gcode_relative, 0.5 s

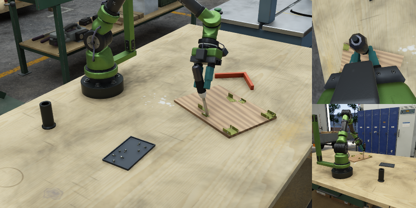R 439 30 888, 16 -51 -85, -98 -2 -17, 28. Camera 1064 -1059 1503, -53 70 -48, 80 59 -2

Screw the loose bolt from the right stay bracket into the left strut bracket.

G91 G1 X-1.4 Y-1.4 Z-0.3 A0.0 B0.0 C0.0 S0.1
